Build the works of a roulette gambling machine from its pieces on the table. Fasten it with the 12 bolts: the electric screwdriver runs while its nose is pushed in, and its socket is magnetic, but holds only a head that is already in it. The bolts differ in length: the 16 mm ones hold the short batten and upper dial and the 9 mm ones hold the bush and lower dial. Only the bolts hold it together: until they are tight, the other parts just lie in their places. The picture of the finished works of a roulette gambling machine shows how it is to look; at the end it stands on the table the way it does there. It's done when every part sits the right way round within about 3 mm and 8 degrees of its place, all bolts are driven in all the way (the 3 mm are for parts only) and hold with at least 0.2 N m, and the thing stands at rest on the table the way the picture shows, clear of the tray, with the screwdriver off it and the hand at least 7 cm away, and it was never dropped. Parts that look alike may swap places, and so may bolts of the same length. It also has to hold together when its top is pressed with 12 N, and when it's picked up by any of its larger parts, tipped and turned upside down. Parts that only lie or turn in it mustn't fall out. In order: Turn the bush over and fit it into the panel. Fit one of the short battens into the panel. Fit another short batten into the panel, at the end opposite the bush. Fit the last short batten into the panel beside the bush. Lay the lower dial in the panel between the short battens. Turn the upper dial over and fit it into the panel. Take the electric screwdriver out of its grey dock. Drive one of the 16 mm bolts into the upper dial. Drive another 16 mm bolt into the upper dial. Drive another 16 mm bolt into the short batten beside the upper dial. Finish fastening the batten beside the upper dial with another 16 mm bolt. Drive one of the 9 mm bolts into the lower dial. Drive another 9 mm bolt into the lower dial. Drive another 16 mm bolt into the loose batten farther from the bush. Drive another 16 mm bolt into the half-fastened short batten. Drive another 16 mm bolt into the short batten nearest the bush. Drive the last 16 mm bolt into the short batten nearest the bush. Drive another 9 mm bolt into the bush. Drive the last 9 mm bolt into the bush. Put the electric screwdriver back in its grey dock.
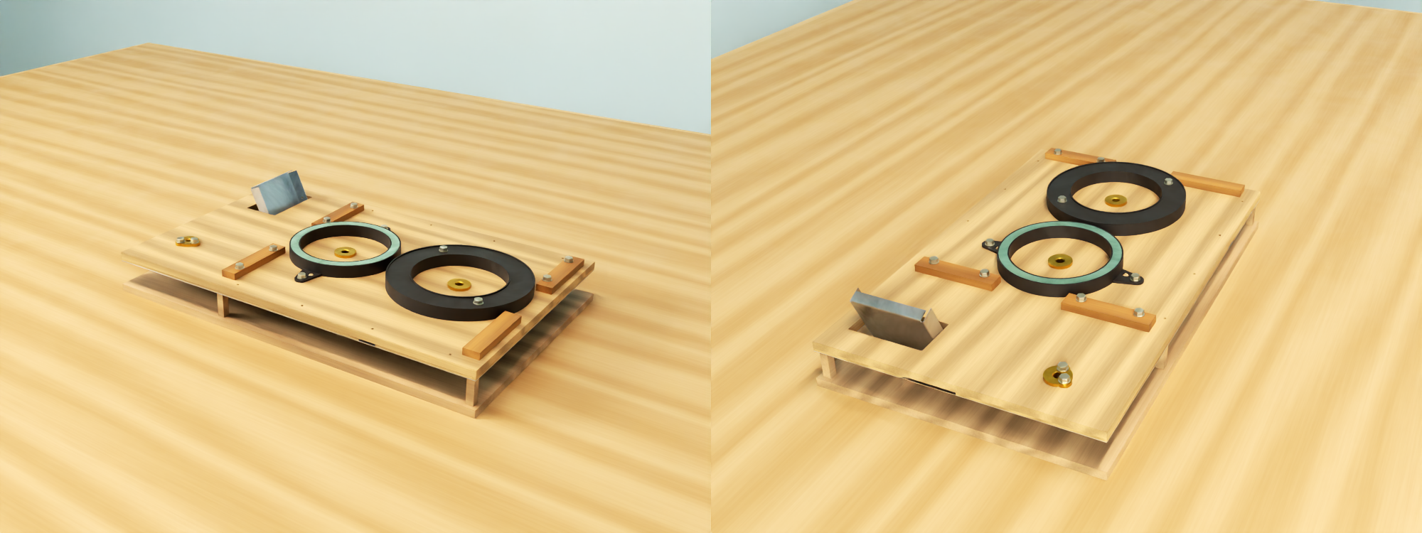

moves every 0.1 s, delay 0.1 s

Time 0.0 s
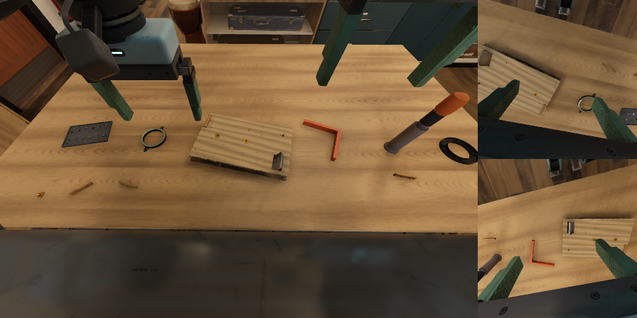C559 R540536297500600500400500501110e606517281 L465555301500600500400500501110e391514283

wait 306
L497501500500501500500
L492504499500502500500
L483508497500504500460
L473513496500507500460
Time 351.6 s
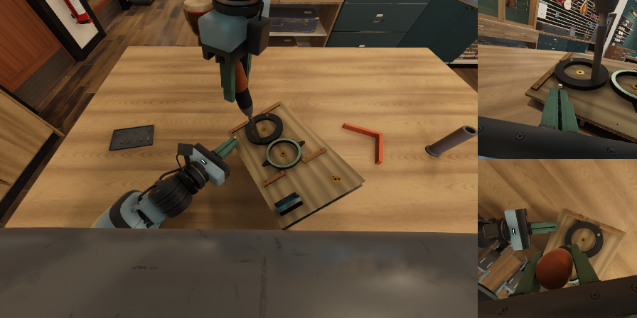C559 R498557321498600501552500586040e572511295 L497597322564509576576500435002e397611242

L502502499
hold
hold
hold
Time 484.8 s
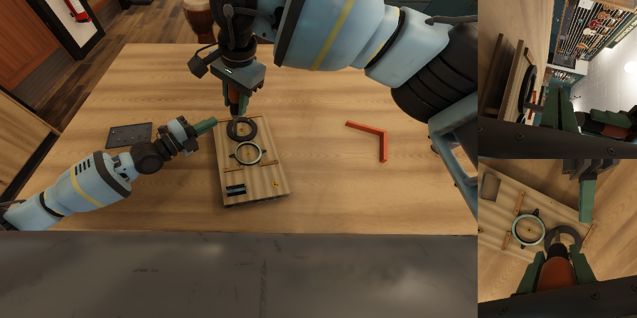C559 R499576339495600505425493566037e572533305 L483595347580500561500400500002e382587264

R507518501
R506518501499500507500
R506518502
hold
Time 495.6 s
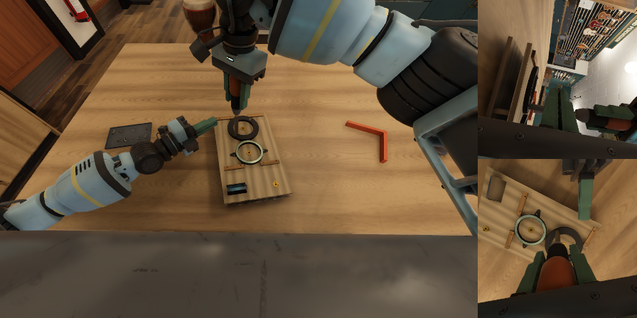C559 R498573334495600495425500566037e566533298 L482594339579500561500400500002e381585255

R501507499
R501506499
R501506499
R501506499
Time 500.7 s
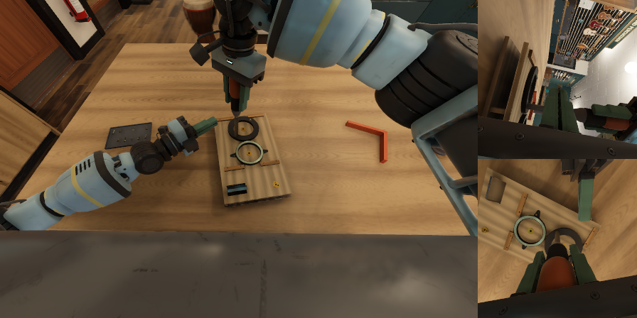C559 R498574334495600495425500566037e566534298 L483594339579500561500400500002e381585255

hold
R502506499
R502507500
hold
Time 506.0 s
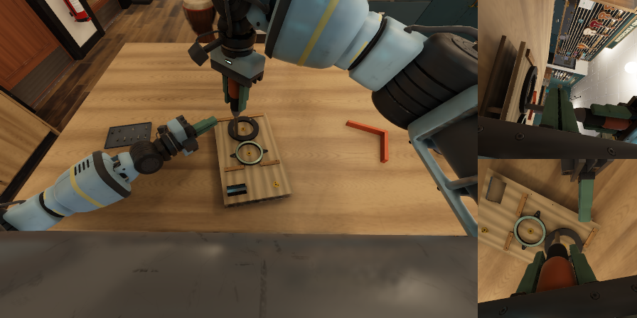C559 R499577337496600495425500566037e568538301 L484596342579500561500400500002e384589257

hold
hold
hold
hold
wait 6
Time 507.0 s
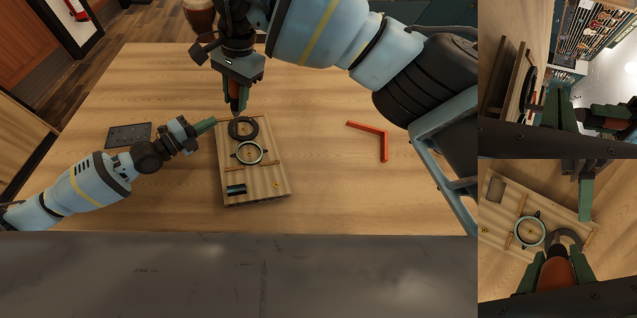C559 R499577337496600494425500566037e567538301 L484596342579500561500400500002e384589257

hold
hold
hold
hold
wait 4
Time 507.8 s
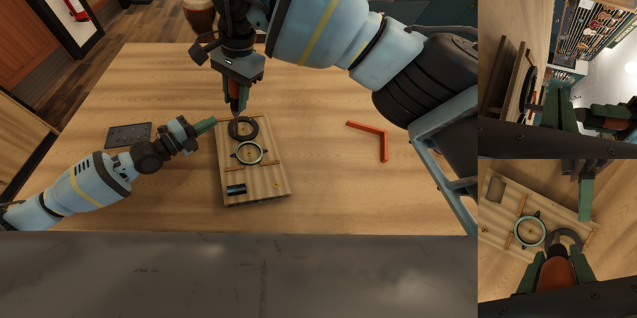C559 R499577337496600495425500566037e567538301 L484596342579500561500400500002e384589257

hold
hold
hold
hold
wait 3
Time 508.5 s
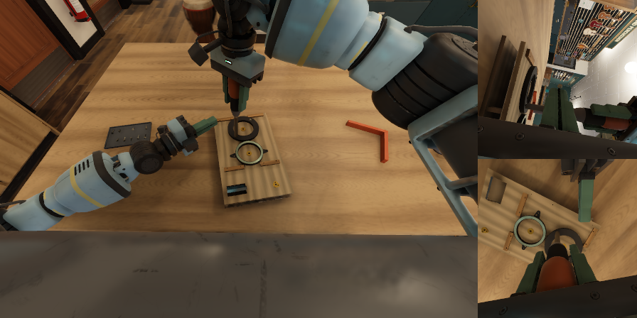C559 R499577337495600494425500566037e567538301 L484596342579500561500400500002e384589257

hold
hold
hold
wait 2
R502506500
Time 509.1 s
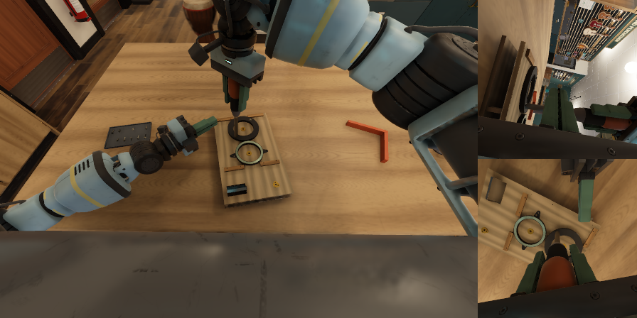C559 R499577336495600495425500566037e568538301 L484596342579500561500400500002e383589257

R502505501
R501505501501501502500
R501505501501501501500
R500505502501500501500
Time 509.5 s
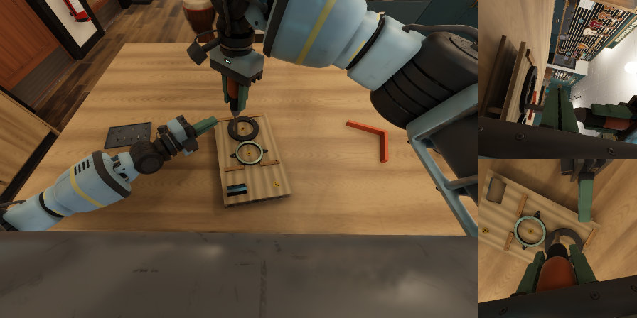C559 R499577337497600494425502566037e566537301 L484596342579500561500400500002e383589257

R499504503500500500500
R498504503500500500500
R498505503500500499500
R498504503500500499500
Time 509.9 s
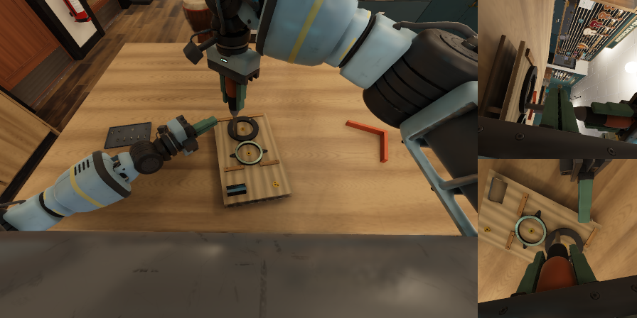C559 R498577337500600492425506566037e562537301 L484596342579500561500400500002e383589257

R498504503499500499500
R497505503
R498505502500500500500
R498504502500500500500
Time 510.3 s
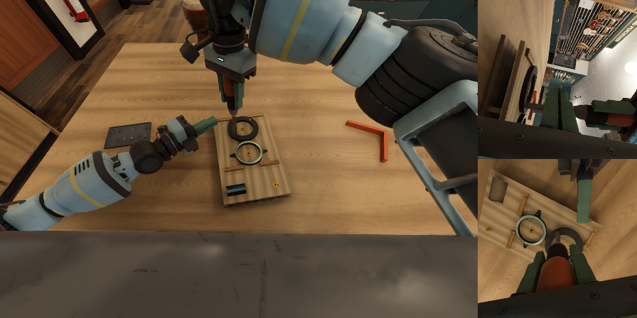C559 R497577338502599490425508566037e559536301 L484596342579500561500400500002e383589258

hold
hold
R499506501
R499505501
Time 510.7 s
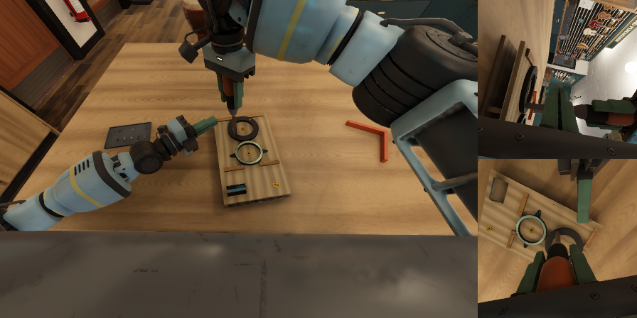C559 R497578338503599490425509566037e558536301 L484596342579500561500400500002e383589258

R499505501
hold
hold
hold
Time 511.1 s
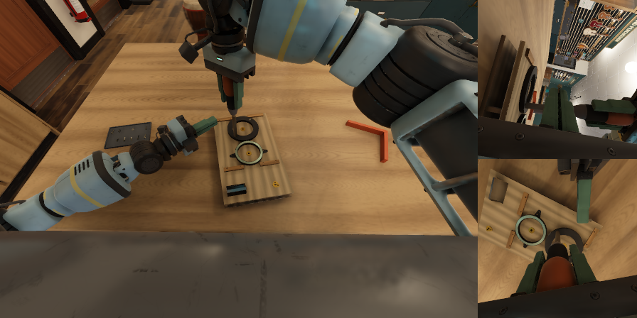C559 R497578338503599490425509566037e558536301 L484596342579500561500400500002e383589258

hold
R498504501
hold
hold
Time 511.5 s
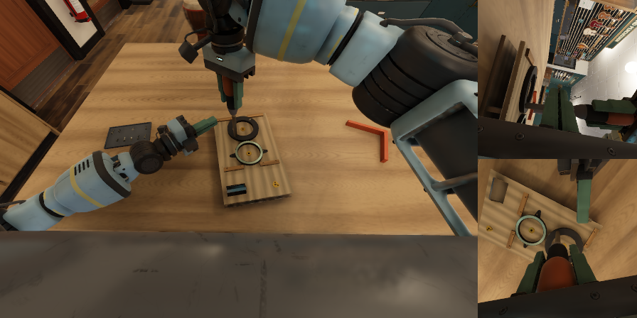C559 R497577338503599490425509566037e558536301 L484596342579500561500400500002e383589258

hold
hold
hold
hold
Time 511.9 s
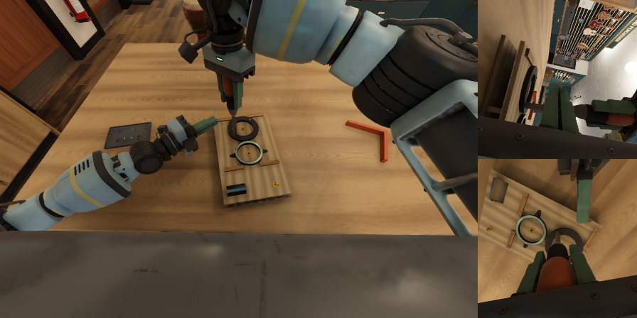C559 R497577338503599490425509566037e558536301 L484596342579500561500400500002e383589258

hold
hold
R499505502501500500500
R498505502
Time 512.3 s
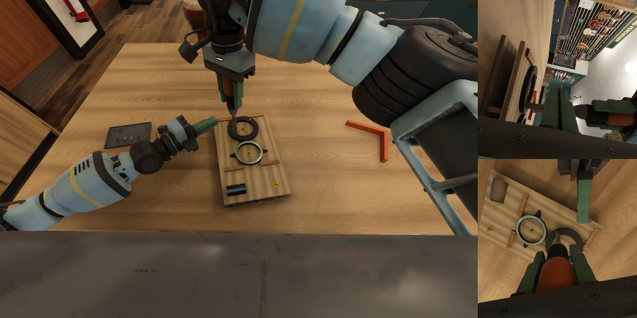C559 R497578338504599489425510566037e558536301 L484596342579500561500400500002e383589258

R497504502501500500500
R497505502500500499500
hold
R498504502
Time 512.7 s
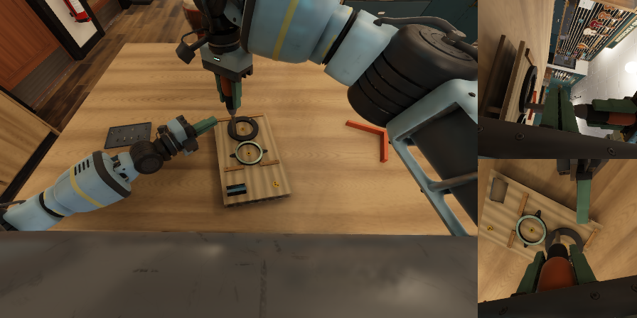C559 R496578338505599489426511566037e556535301 L484596342579500561500400500002e383589258

R498504502501500500500
R498505501
R498504501
hold
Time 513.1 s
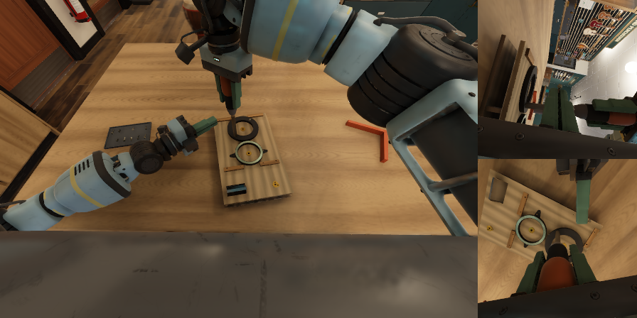C559 R496578338505599490426511566037e556535301 L484596342579500561500400500002e383589258

hold
hold
R499505502
hold
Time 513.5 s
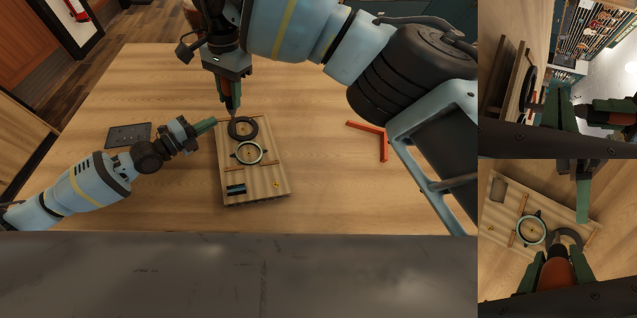C559 R496578338506599489426512566036e555535301 L484596342579500561500400500002e383589258

R499504501
hold
hold
R498504502
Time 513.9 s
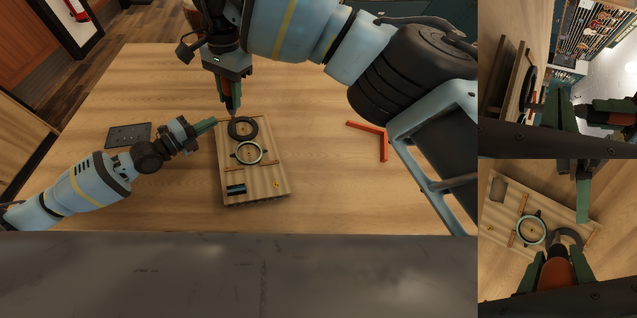C559 R496578338506599490426511566037e556535301 L484596342579500561500400500002e383589258

hold
R498505501
hold
hold
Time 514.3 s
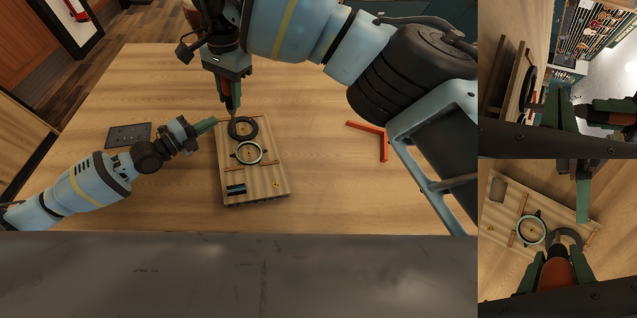C559 R496578338506599490426511566037e555535301 L484596342579500561500400500002e383589258

R498503502
R499504502500500501500
R499505501
R499506501
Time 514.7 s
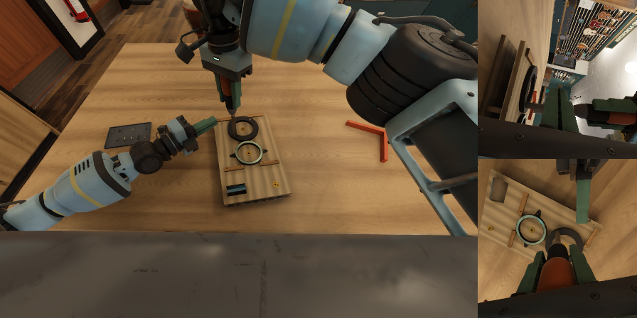C559 R496578338506599489426511566037e555535301 L484596342579500561500400500002e383589258

hold
R499505502500500501500
R499506502
R499505502500500501500
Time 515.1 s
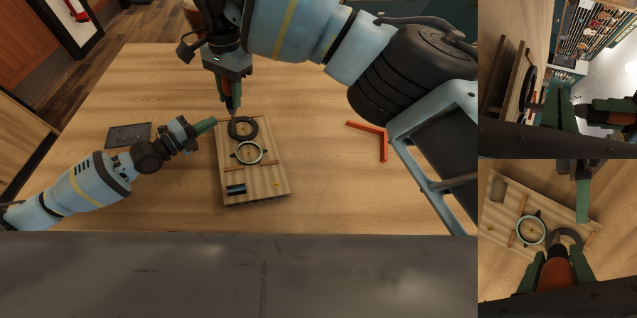C559 R496578339505599489426511566036e555535301 L484596342579500561500400500002e383589258

R499505501
hold
R499506501
hold
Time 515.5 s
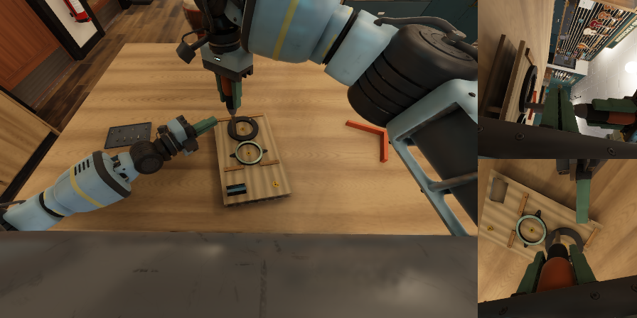C559 R496578339505599489426511566036e556535301 L484596342579500561500400500002e383589258

R499505502
hold
hold
R498506501
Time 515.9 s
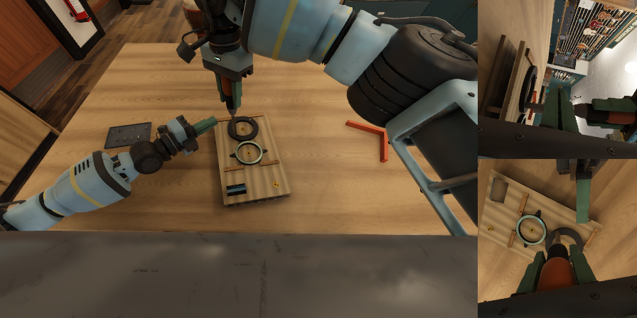C559 R496578339505599489426511566037e556535301 L484596342579500561500400500002e383589258

hold
R499506501
hold
hold
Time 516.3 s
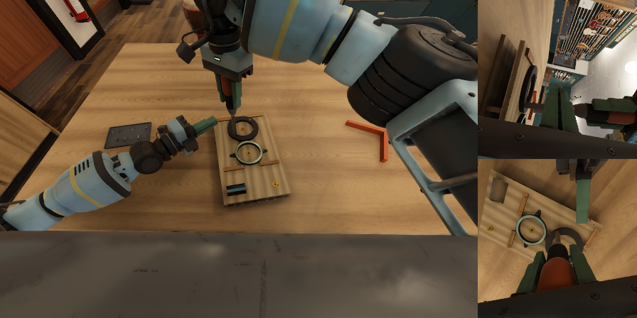C559 R496578339505599489426511566037e556535301 L484596342579500561500400500002e383589258

hold
hold
hold
R499505501
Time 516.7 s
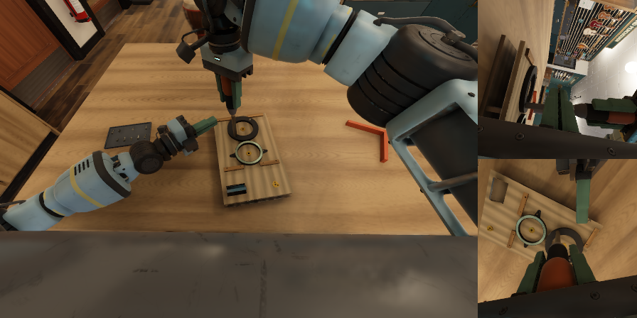C559 R496578339505599489426511566037e556535301 L484596342579500561500400500002e383589258

hold
R498506502
hold
R499506501
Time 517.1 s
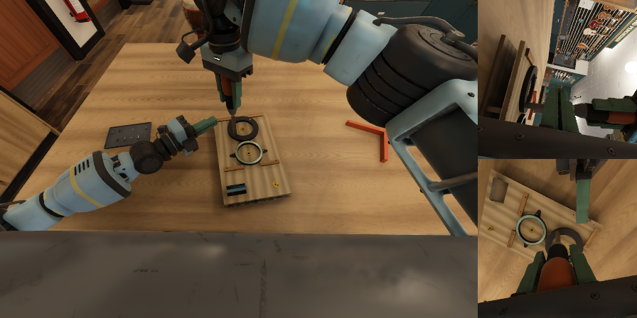C559 R496578339505599489426511566037e555535301 L484596342579500561500400500002e383589258

hold
hold
hold
hold
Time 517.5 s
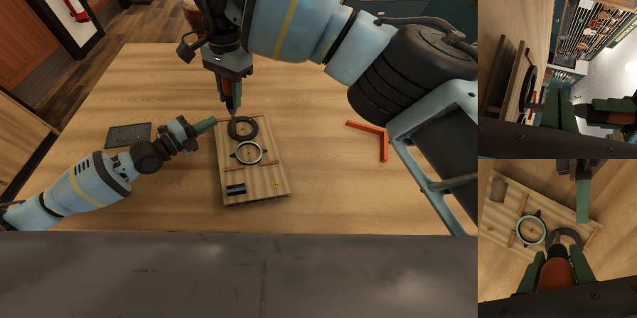C559 R496578339505599489426511566037e556535301 L484596342579500561500400500002e383589258

hold
hold
hold
hold
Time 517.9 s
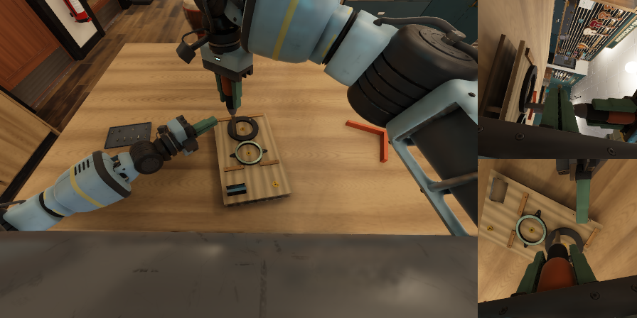C559 R496578339505599489426511566036e556535301 L484596342579500561500400500002e383589258

hold
hold
hold
hold
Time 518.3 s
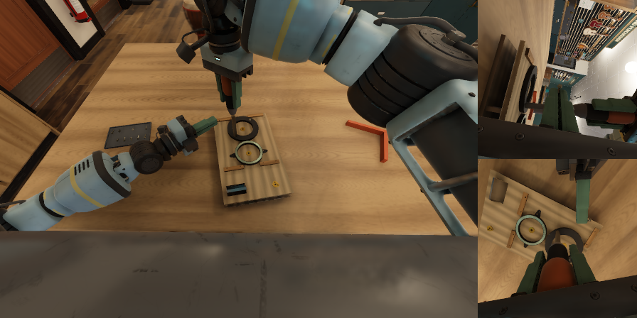C559 R496578339505599489426511566037e556536301 L484596342579500561500400500002e383589258

hold
hold
R499505501
hold
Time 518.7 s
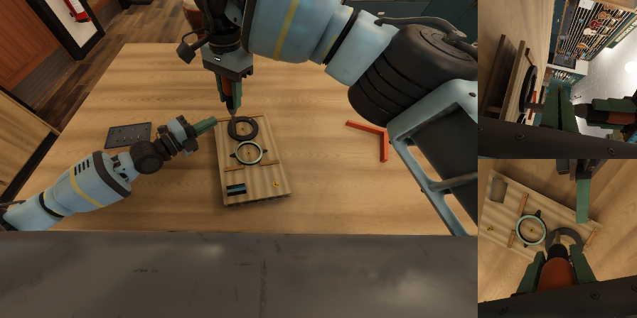C559 R496578339505599489426511566037e556535301 L484596342579500561500400500002e383589258

hold
R498507501
R498505501
hold
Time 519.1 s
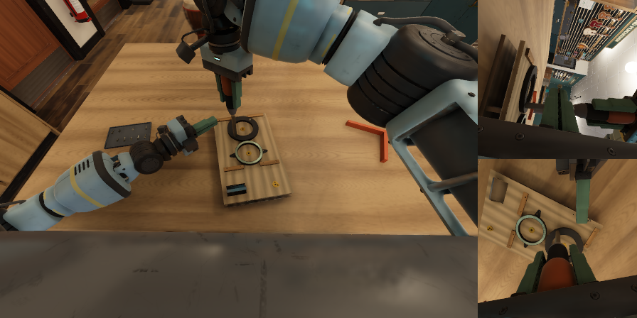C559 R496578339505599490426511566037e556535301 L484596342579500561500400500002e383589258

R499507501
R499506501
hold
hold
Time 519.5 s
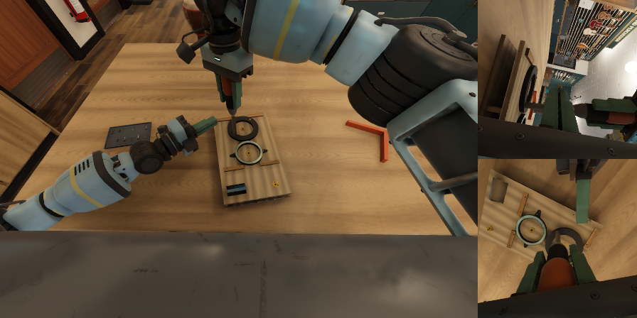C559 R496578339505599489426511566037e556535301 L484596342579500561500400500002e383589258

hold
R498505502
hold
R499507501
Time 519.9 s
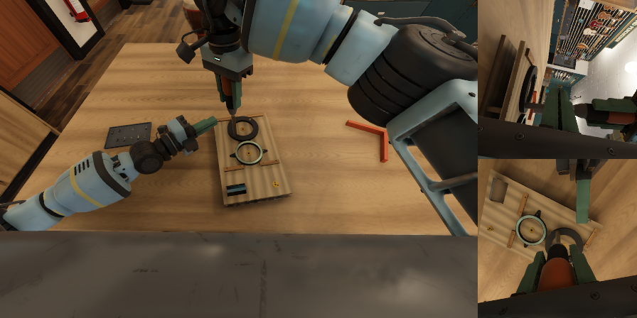C559 R496578339505599489426511566037e556535301 L484596342579500561500400500002e383589258

R499506501
hold
hold
hold
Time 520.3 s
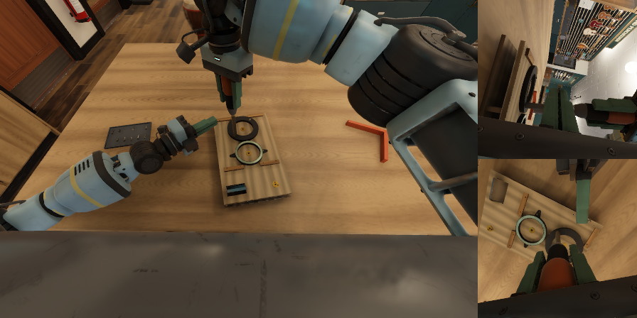C559 R496578338505599489426511566037e556535301 L484596342579500561500400500002e383589258

hold
hold
hold
hold
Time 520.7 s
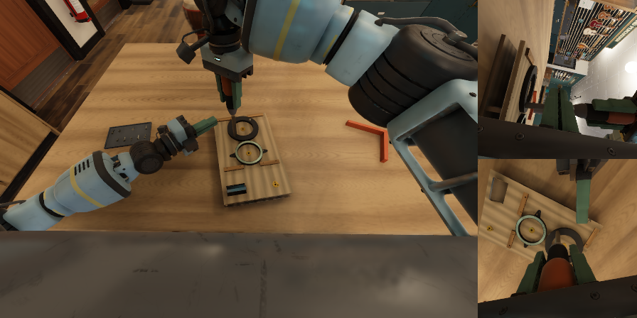C559 R496578338504599489426510566037e556536301 L484596342579500561500400500002e383589258

hold
hold
hold
hold
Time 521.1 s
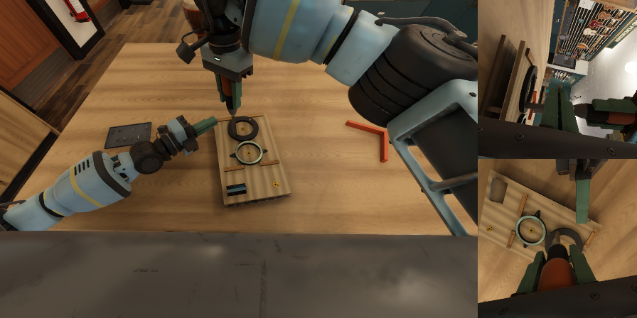C559 R496578338505599489426511566037e556536301 L484596342579500561500400500002e383589258

R499507502500500501500
R501508502500500502500
R502509503499500503500
R502510503499500503500
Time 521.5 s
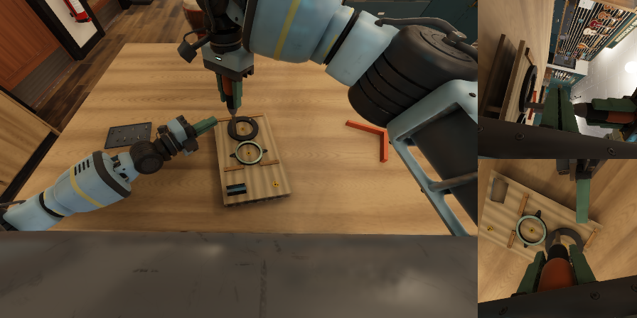C559 R497578339503599488425510566037e557536301 L484596342579500561500400500002e383589258

R502512503499500503500
R502511502499501503500
R501510502
hold
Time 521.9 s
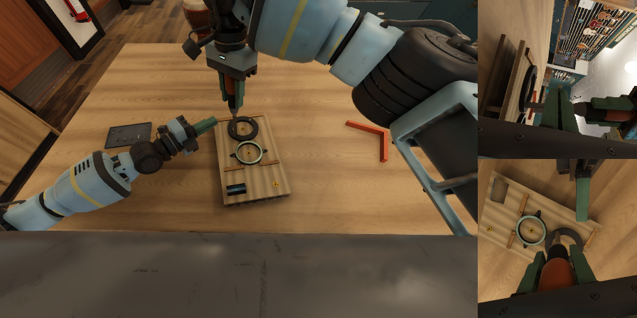C559 R493577340500599487426509567037e554536301 L480595343580500560500400500002e378588260

R500511502
R500511501500500501500
hold
R500511502
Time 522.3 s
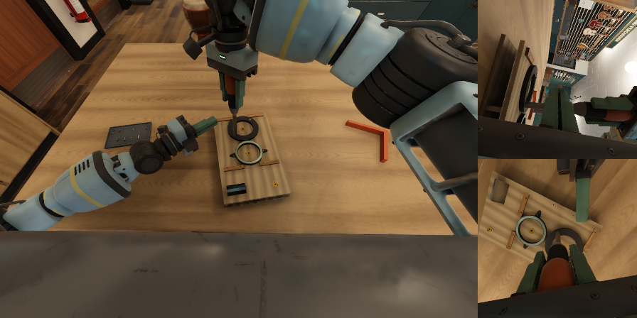C559 R493577340500599487426508567037e554536301 L480595343580500560500400500002e378588260

R500512502
R500511502
hold
hold
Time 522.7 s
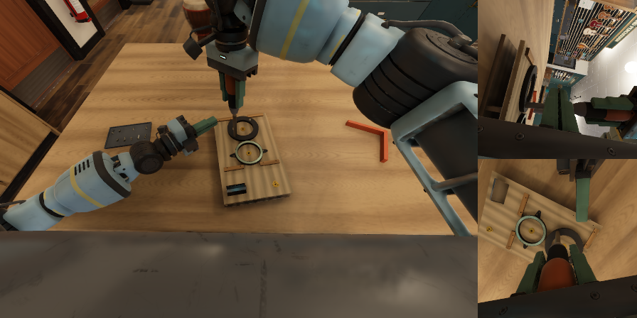C559 R498578339500599487425509566037e559537301 L484596342579500561500400500002e383589258

hold
R500510501
R500511501
R500510502
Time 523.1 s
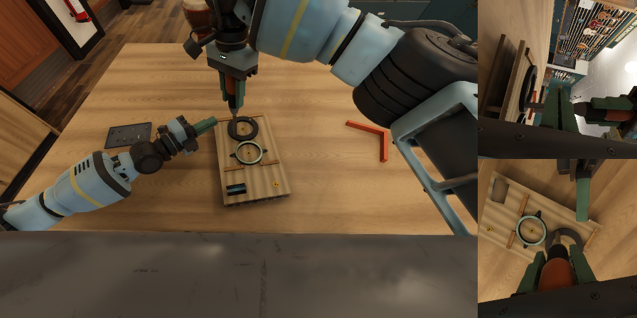C559 R498578339500599487425509566037e559537301 L484596342579500561500400500002e383589258

R500511501
hold
R500512502
R500511502
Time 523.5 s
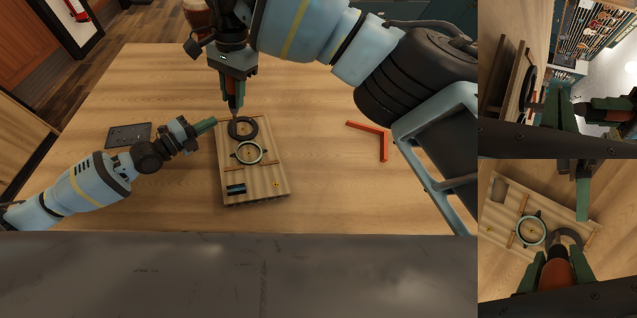C559 R498578339500599487425509566037e559537301 L484596342579500561500400500002e383589258

R500510502
R500511501
R500510501
R500511501
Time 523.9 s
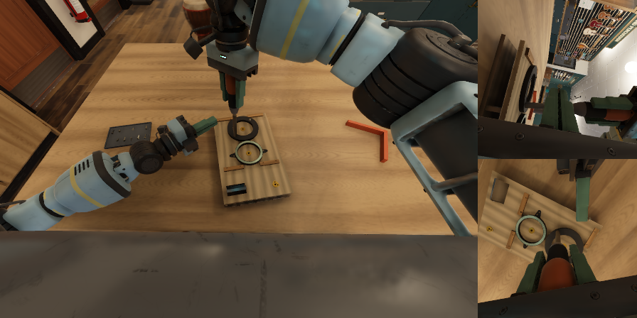C559 R498578339500599487425508566037e559537301 L484596342579500561500400500002e383589258

R500510502
hold
hold
R500511501
